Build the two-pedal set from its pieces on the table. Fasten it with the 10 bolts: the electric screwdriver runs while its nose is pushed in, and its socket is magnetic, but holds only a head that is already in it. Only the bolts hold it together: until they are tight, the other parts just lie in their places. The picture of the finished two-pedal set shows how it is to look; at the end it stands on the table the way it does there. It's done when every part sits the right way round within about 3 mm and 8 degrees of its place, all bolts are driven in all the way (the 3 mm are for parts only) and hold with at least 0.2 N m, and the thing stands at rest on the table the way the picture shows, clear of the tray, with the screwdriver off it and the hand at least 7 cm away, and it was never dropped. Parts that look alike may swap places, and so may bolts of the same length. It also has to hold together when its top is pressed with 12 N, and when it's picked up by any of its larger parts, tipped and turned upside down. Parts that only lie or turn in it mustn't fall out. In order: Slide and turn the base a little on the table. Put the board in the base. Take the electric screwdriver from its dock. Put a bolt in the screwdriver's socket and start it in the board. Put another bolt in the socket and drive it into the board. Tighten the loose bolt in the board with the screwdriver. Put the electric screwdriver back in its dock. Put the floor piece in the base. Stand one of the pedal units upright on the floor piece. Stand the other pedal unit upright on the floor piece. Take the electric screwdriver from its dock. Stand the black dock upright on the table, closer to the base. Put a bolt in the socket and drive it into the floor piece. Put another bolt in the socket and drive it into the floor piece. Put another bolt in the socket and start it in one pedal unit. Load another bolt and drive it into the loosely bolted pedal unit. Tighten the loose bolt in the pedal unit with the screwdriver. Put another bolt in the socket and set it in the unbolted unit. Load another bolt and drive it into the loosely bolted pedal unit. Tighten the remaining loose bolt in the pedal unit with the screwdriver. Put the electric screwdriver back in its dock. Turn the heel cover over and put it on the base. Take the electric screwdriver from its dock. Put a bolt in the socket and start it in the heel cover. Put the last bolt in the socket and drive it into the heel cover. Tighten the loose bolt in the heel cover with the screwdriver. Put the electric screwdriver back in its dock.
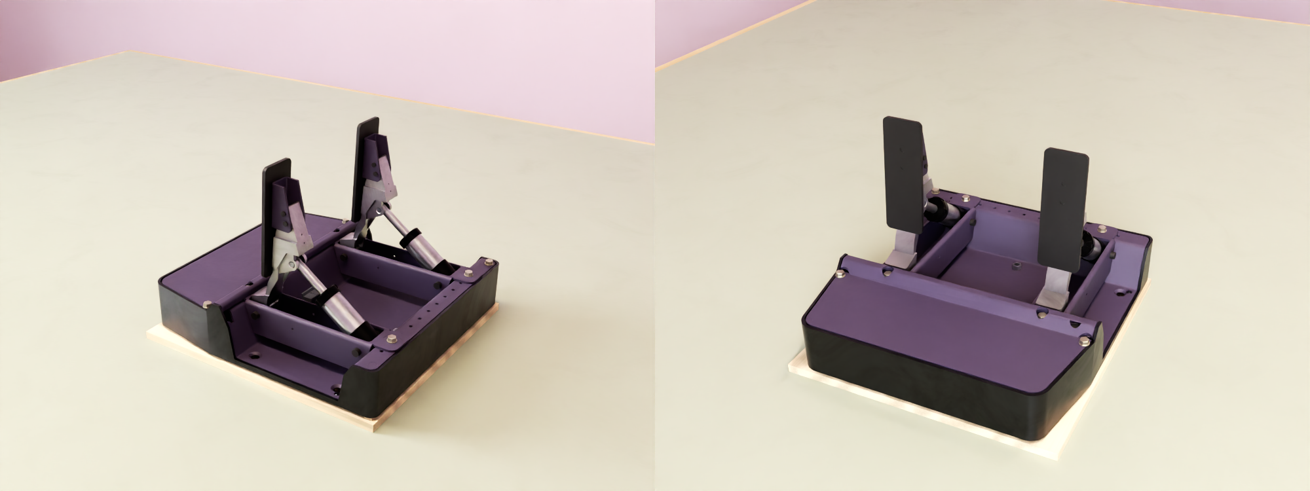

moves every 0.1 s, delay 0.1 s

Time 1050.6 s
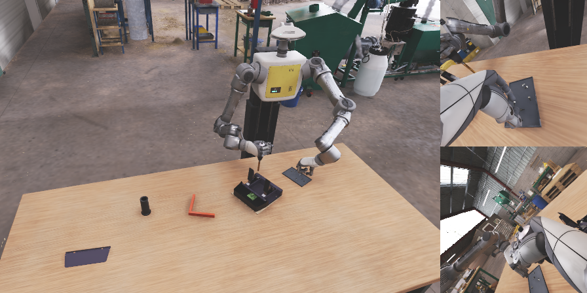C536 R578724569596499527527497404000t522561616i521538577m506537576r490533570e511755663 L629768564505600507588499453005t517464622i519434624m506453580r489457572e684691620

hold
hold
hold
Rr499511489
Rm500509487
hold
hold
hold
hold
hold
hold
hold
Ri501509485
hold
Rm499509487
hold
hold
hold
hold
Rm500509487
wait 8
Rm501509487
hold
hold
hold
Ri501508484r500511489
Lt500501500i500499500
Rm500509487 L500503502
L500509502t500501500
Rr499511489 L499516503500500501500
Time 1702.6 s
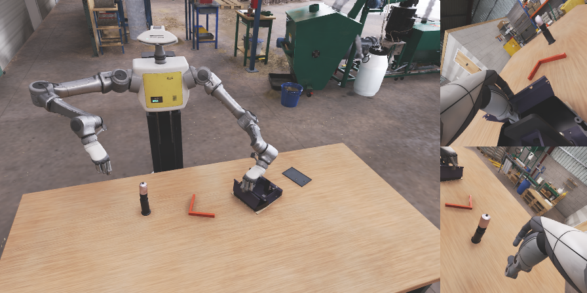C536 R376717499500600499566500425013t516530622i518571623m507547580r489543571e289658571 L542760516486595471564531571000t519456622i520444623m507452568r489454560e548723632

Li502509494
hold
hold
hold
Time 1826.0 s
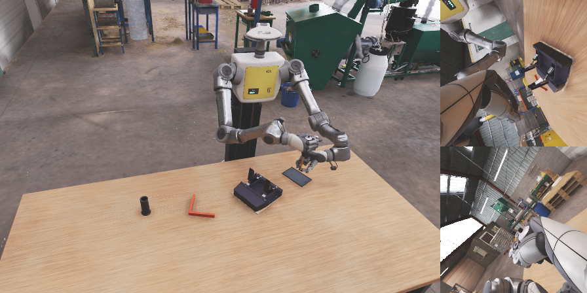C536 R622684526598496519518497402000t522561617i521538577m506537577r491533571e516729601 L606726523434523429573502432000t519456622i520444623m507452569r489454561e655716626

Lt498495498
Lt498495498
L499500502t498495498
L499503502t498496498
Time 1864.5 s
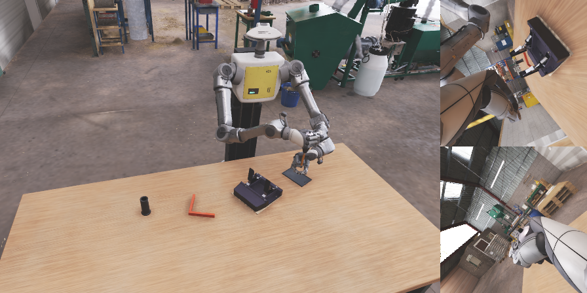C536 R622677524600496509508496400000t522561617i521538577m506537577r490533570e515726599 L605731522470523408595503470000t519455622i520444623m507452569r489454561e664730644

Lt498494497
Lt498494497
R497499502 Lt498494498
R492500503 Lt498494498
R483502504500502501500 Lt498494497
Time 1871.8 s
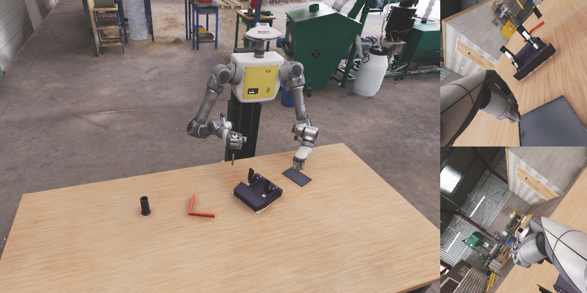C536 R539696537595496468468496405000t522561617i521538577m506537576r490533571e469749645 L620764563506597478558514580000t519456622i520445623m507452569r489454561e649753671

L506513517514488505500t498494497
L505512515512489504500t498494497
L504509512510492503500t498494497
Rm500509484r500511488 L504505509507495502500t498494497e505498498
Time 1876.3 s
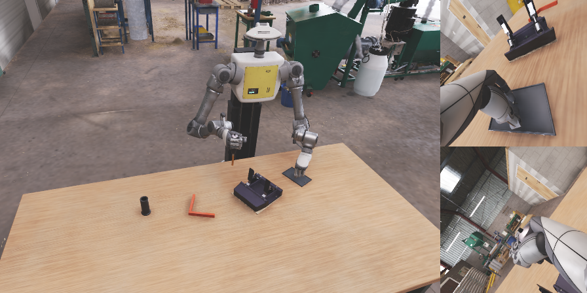C536 R539696537595496468467496405000t522561617i521538577m506537577r490533570e469749645 L623778571501600500542500591005t517465623i519434623m507453580r489457571e647755675

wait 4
L500496501
L500489501
L501484501
L501482501
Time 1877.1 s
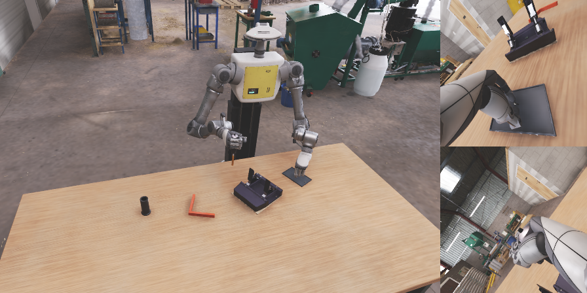C536 R539696537595496468467496405000t522561617i521538577m506537577r490533570e469749645 L622777571500600500542500591005t517465623i519434623m507453580r489457571e647755675

L501482500
L500483501
L500487502
L500493502
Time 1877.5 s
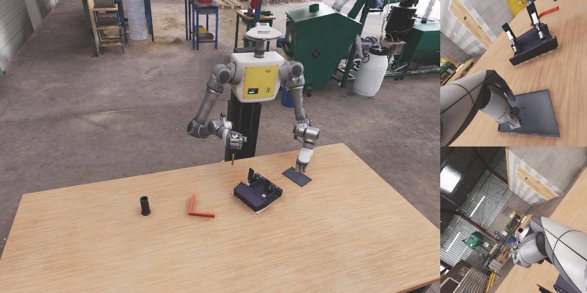C536 R539696537595496468468496405000t522561617i521538577m506537577r490533570e469749645 L623769571501600500542500591005t517465623i519434623m507453580r489457571e648753672

hold
hold
hold
hold
hold
Rr499511489
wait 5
Rr499511488
hold
hold
hold
hold
Rm500508484
hold
hold
hold
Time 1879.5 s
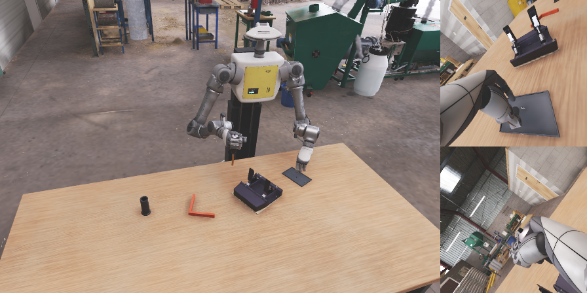C536 R539696537595496468467496405000t522561617i521538577m506537576r490533571e469749645 L623768571501600500542500591005t517465623i519434623m507453580r489457571e648753672

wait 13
Rm501509485
hold
hold
hold
L501498501
Rm500509485 L501496501
L500494501
L500492501
L500490501500501501500
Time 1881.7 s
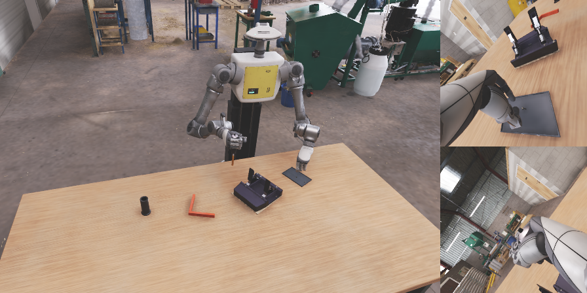C536 R539696537595496468467496405000t522561617i521538577m506537576r490533571e469749645 L623766571501600500542500591005t517465623i519434623m507453580r489457571e648753671

L501490501500503501500
L501493501500506501500
Rr500511488 L500497500501510501500
L500500500502514501500
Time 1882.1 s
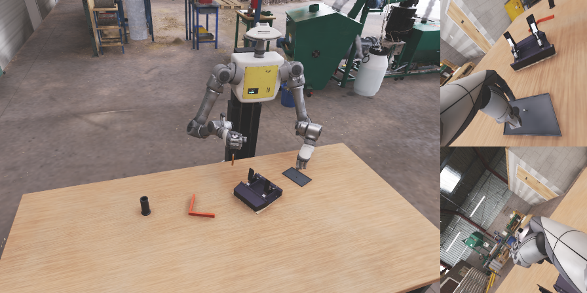C536 R539696538595496468467496405000t522561617i521538577m506537576r490533571e469749645 L622764571499600500547500588005t517465623i519434623m507453580r489457571e650752670

L500503500502518502500
L500504500501519503500
L500504500501519503500
L499503499501519502500
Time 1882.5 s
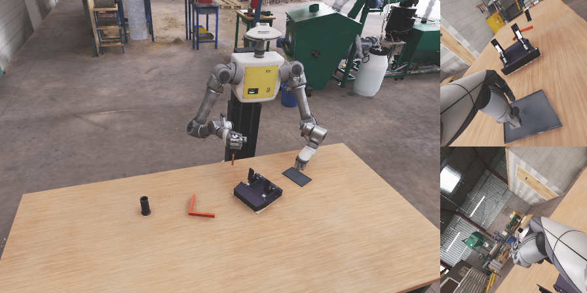C536 R539696537595496468467496406000t522561617i521538577m506537576r491533570e469749645 L622766571497600503571500571005t517465623i519434623m507453580r489457571e658747665

L498504499502519502500
L499504499502518502500
L500503500502516502500
L500502500501512502500
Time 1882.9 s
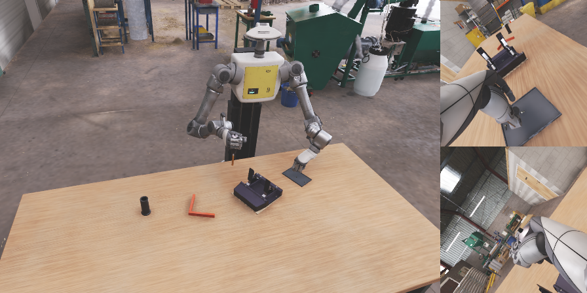C536 R539696537595496468467496406000t522561617i521538577m506537576r491533570e469749645 L621767570497600506585499552005t517465623i519434623m507453580r489457571e661743660

Rr499511488 L500501500501508501500
hold
L500499501500501500500
hold
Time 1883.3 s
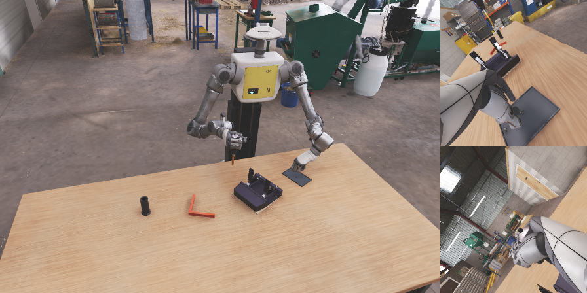C536 R539696537595496468467496405000t522561617i521538577m506537576r490533570e469749645 L621768570496600508590500543005t517465623i519434623m507453580r489457571e662741657

hold
hold
hold
hold
hold
hold
hold
hold
Rr499511489
hold
Rm500509485
hold
hold
hold
hold
hold
hold
hold
hold
Rr499511488
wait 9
L501504501
L501510502500499500500
L500517502499497500500
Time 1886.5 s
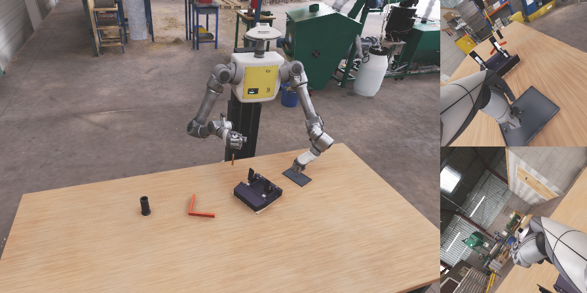C536 R539696538595496468467496405000t522561617i521538577m506537576r490533571e469749645 L621769570496600508590500543005t517465623i519434623m507453580r489457571e662741657

L500521502499497500500
L500518502
L500511501
L500506501
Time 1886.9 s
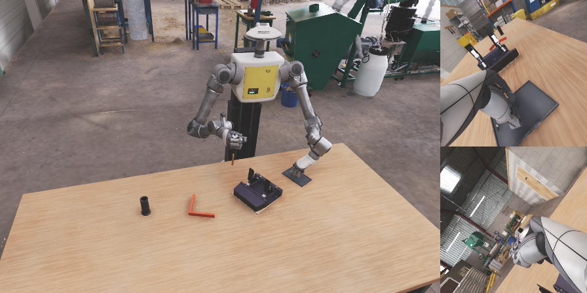C536 R539696538595496468467496406000t522561617i521538577m506537576r490533571e469749645 L621777570496600508589500546005t517465623i519434623m507453580r489457571e661743659

hold
hold
Rr500511488
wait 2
L501499501500499500500
L501500500
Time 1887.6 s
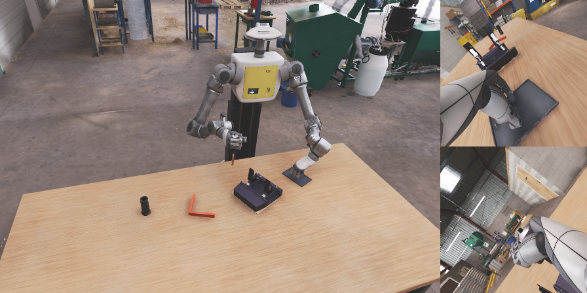C536 R539696537595496468467496405000t522561617i521538577m506537576r491533570e469749645 L621778570496600507588500547005t517465623i519434623m507453580r489457571e661743660

L501501500
L500503501
L500504501500499499500
hold
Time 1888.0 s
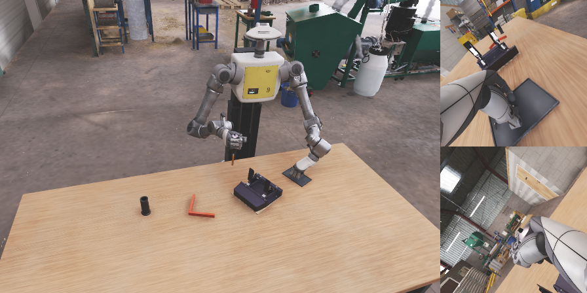C536 R539696537595496468467496405000t522561617i521538577m506537576r491533570e469749645 L621779570496600508588500547005t517465623i519434623m507453580r489457571e660743660

hold
hold
Rr499511489
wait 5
L500500501
hold
Rr499511488 Lt501497500i500501501
Lt500498499i499501500
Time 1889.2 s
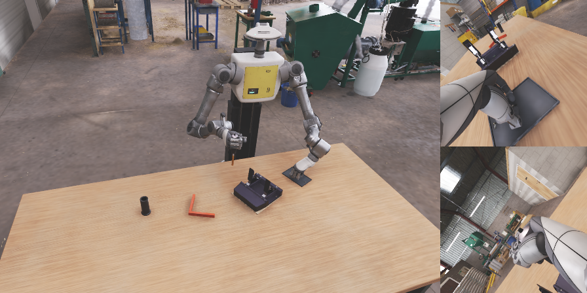C536 R539696538595496468467496405000t522561617i521538577m506537576r490533571e469749645 L621780569497600507588499548005t517465622i519434623m507453580r489457571e660744660

Lt500495498i500504498m500500499r500500499
Lt501492497i501507497m500500496r500500497
L501499501t500495499i501505499r500500497
Lt500496499i501504499m500500497r500500497
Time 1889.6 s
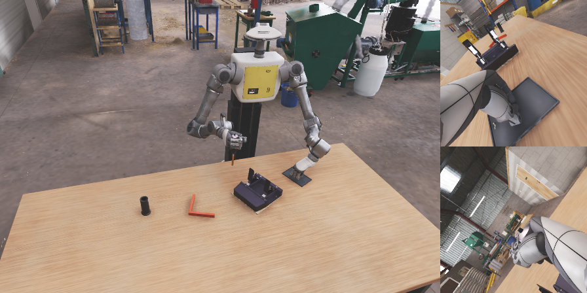C536 R539696537595496468467496405000t522561617i521538577m506537576r490533570e469749645 L621780569497600508588499548000t518458620i519439621m507453577r489457569e660744660

Lt500497500i501504499m500500497r500500497
Lt500496500m500500497r500500497
Lt500499500i500501500m500500497r500500497
Lt500496499i500503499m500500497r500499497
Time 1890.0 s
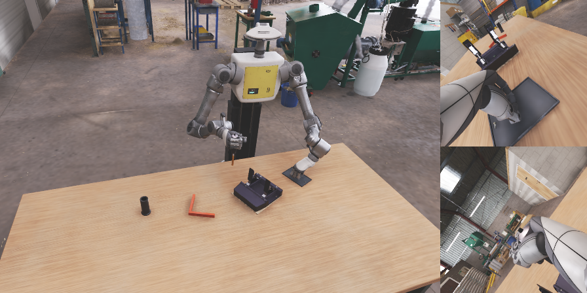C536 R539696538595496468467496405000t522561617i521538577m506537576r490533570e469749645 L621780569497600507588499548000t519456621i520442621m507453573r489457565e660744660

L500500501t500497499m500500497r500499497
Lt500495499i500504499m500500497
Lt500495498i501505498m500499498r500499498
Lt500495498m500499498
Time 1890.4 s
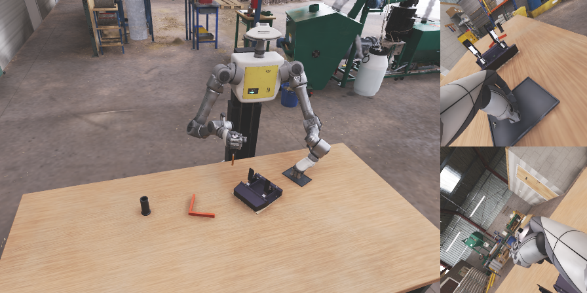C536 R539696537595496468467496405000t522561617i521538577m506537576r490533570e469749645 L621780569497600508588499548000t519455621i520442622m507453569r489456562e660744660

Lt500495498i501505498m500499499r500499499
Lt500495498r499498499
Lt500495498
Lt500495498e521488498
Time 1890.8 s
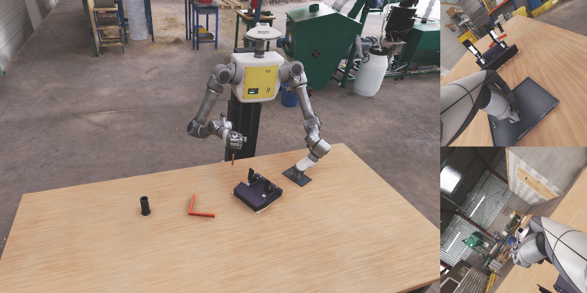C536 R539696538595496468467496405000t522561617i521538577m506537576r490533570e469749645 L621780569497600507588499548000t519455621i520443622m507452568r489454560e660744660

Lt500495498
Lt500495498
L500497501i500504499
L500494501t500496499i500503499
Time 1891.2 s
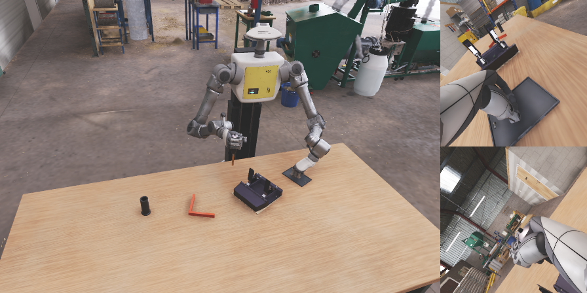C536 R539696537595496468467496405000t522561617i521538577m506537576r490533570e469749645 L621780569497600508588499548000t519455621i520443622m507452568r488453560e665741660

L500491501
L500489501t500496498
Rm501509486 L500491501t500497498
Lt500497498
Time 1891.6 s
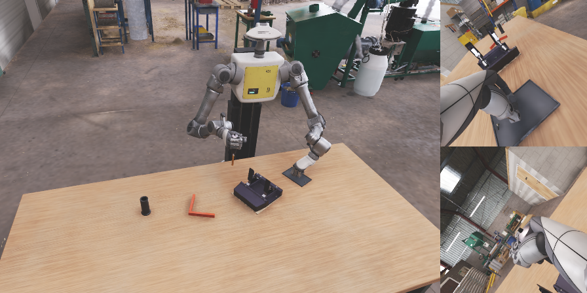C536 R539696538595496468468496405000t522561617i521538577m506537577r490533571e469749645 L621776569497600507588499548000t519455622i520443622m507452568r488453560e666740659

Li500502499
hold
hold
hold
Rm500509485 Lr500501501
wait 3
Lt500497499
Lm500500501
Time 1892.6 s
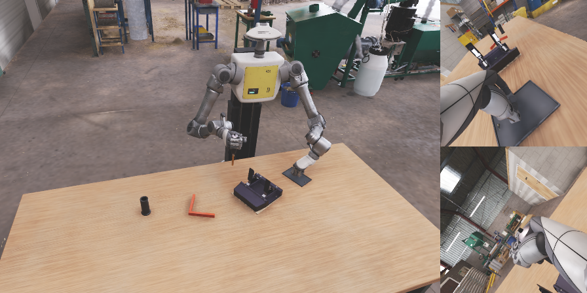C536 R539696538595496468467496405000t522561617i521538577m506537577r490533571e469749645 L621776569497600508588499548000t519455622i520443622m507452568r488454561e666740659

L500497501499500500500t500496499i500503499
R500499501 L500494500498501500500
L499490498496502500500
L498486494493503500500t500495498
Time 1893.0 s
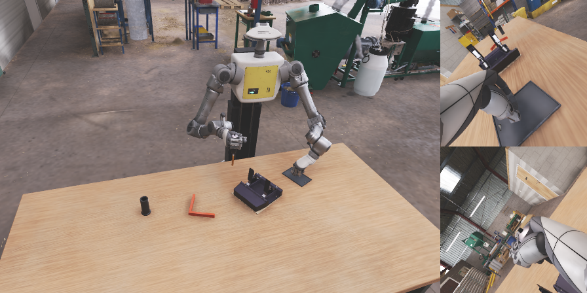C536 R539697537595496468468496405000t522561617i521538577m506537577r490533571e469749645 L621775569497600506588500547000t519455622i520443623m507452569r488454561e666740659

L497483490489504500500t500495498i501504498
L496481487486505499500t500495498
L494480486484506499500t500496498
L494480486483507499500t500496498
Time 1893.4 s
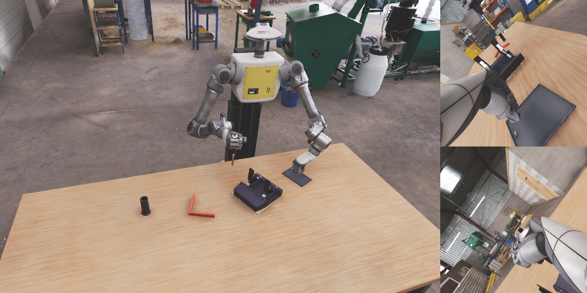C536 R539697537595496468468496405000t522561617i521538577m506537577r490533571e469749645 L619768564497599489591507541000t519455622i520443623m507452569r488454561e667739659

L494481485482507499500t500496498
L494482485482507499500t500496498
R504497501 L493482484482508499500t500496498
R509495500500499501500 L494482484482508499500
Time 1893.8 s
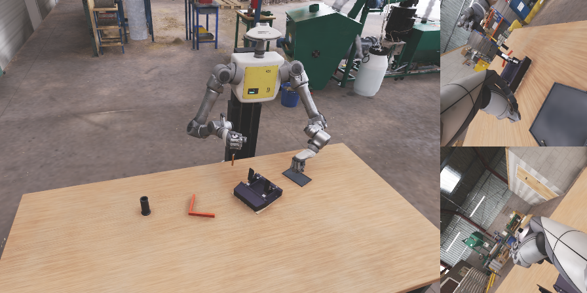C536 R539697537595496468467496406000t522561617i521538577m506537577r490533571e469749645 L616760556495594465595515528000t519455622i520443623m507452569r488454561e667739658

R518492497500497501500e503494483 L495483484483507499500
R527490494500495501500 L495484485483507499500
R537487492501493501500 L494485484482507498500
R545483491501492501500 L494485483482508498500e496499494
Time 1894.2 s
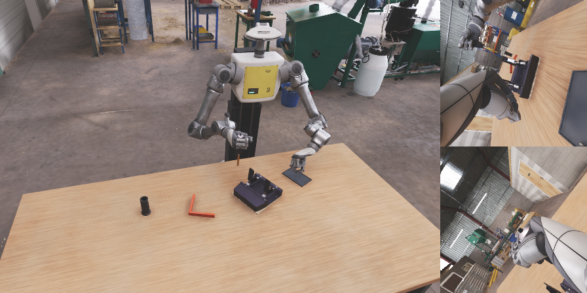C536 R547694535596496473473496404000t522561617i521538577m506537577r490533571e471747639 L613753548491582444597519513000t519455622i520443623m507452569r488454561e667738657

R550481491500491501500 L495483483483508498500
R550480491500491501500 L495483483483508498500
R550479491500491501500 L495483483483508498500
R549479491500491501500 L494482483483508498500
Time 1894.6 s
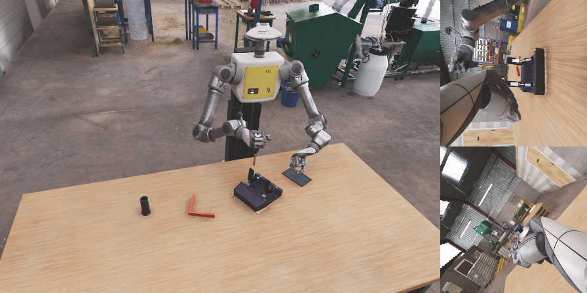C536 R571686530599496487487497401000t522561617i521538577m506537577r490533571e482741620 L610745538485564425598517495000t519455622i520443623m507452569r488454561e666736654

R549482491500492501500r500511488 L495483483483508498500
R550483490500492501500 L495483483482508498500
R550484490500491501500e524473466 L495483483483508498500
R549483491500491502500 L495483483483508498500
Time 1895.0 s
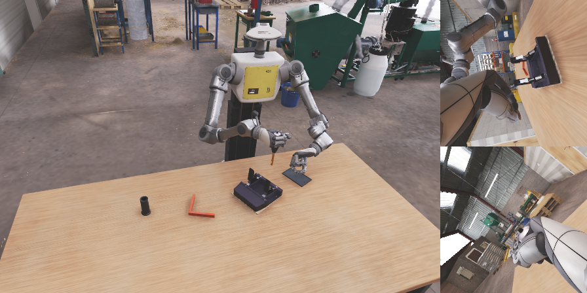C536 R589680525600495498498497400000t522561617i521538577m506537577r491533570e490735609 L608738531478546414597513481000t519455622i520443623m507452569r488454561e666734651

R549482491500492502500 L495484484484507498500
R550482491500492501500 L496486486486507498500
R547483492500492501500m500508484 L497489490489505498500
R540485492500493501500e522466476 L498492494493504498500
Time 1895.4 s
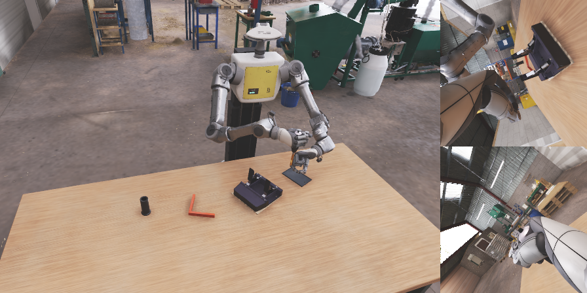C536 R610674520599496512512497401000t522561617i521538577m506537577r491533570e501722596 L605731524469528409595505469000t519455622i520443623m507452569r488454561e665731645

R529487494500496501500 L499495497496502499500
R519490496500498501500r499511489
R510493499500499501500e506485493
hold
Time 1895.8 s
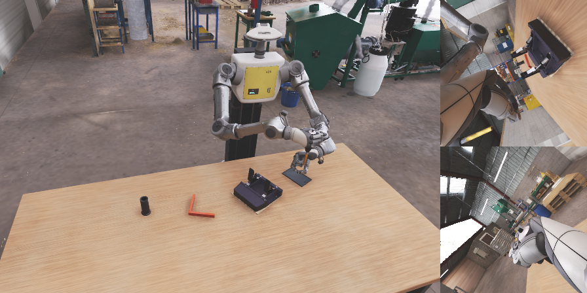C536 R621669517598496518518497402000t522561617i521538577m506537576r491533570e508712589 L605730522467523408594503467000t519455622i520443623m507452569r488454561e664730643

hold
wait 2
Rm500509485
hold
hold
